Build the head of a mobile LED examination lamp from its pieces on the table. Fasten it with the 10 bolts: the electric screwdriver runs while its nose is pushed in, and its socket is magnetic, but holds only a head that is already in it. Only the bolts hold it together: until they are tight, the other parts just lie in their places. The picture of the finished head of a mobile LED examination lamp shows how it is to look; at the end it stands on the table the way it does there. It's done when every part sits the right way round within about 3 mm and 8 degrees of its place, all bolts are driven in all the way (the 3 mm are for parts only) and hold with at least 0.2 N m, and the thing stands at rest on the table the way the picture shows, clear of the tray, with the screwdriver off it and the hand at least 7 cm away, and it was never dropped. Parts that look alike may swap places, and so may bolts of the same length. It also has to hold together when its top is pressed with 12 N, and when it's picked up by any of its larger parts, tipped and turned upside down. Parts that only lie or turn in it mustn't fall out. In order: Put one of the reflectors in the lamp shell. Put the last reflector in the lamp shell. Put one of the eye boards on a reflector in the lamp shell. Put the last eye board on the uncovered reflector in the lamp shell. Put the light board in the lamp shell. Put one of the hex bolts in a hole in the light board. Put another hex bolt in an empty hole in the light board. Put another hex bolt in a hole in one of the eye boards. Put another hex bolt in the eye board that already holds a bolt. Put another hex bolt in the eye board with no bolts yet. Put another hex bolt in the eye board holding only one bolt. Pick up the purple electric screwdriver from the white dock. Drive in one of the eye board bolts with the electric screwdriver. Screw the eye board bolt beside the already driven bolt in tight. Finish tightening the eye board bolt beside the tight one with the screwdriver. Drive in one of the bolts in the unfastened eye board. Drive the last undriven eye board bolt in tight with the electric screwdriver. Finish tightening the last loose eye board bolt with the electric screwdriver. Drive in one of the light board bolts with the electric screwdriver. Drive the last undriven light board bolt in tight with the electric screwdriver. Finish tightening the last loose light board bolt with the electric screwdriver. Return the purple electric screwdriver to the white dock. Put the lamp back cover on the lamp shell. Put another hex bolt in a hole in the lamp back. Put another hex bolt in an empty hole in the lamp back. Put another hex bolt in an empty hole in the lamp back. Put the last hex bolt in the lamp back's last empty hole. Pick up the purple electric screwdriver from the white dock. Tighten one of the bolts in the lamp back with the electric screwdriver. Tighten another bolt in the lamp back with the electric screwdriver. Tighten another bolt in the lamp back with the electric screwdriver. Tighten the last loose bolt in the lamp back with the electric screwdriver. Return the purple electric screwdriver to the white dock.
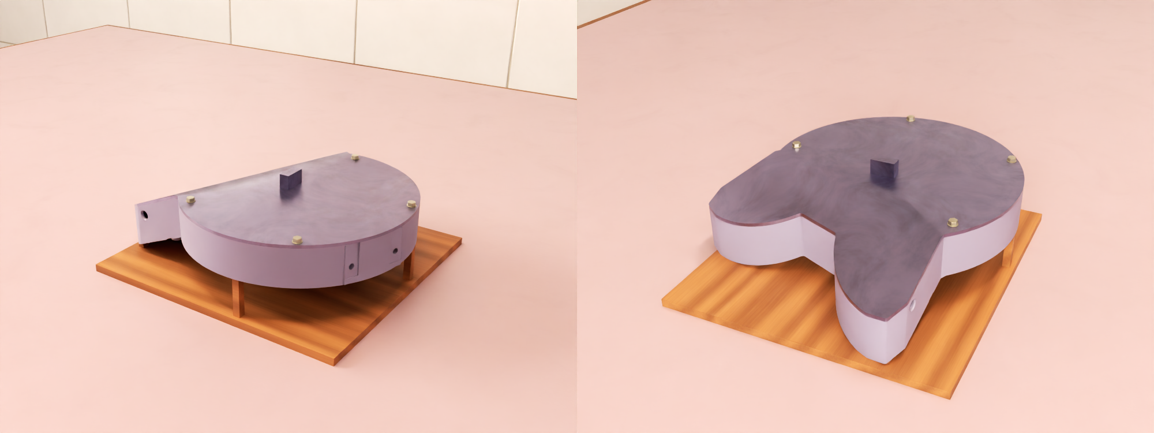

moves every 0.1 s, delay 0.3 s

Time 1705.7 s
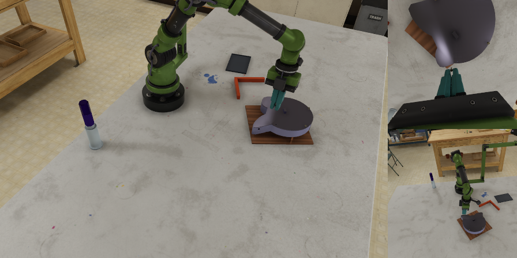C545 R574671448493599486586499449006e508585474

R500513500
hold
hold
hold
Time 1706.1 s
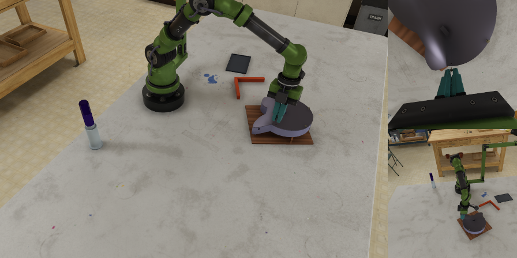C545 R575680444493599486586499448006e513588471

hold
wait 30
R500502500
R500505500501500501500
R499507500
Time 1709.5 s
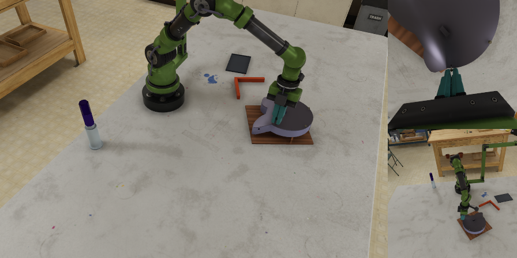C545 R575681444493599486586499448006e513589471

R500505500
R500503500
hold
R500500500500501500500
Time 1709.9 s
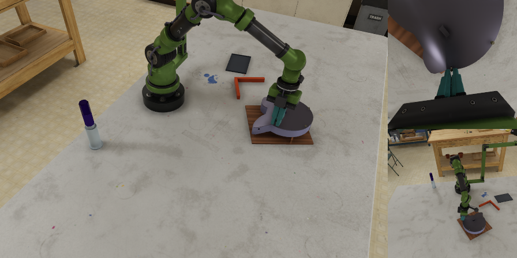C545 R575683444492599487586500448006e514590470

R500500500
hold
hold
hold
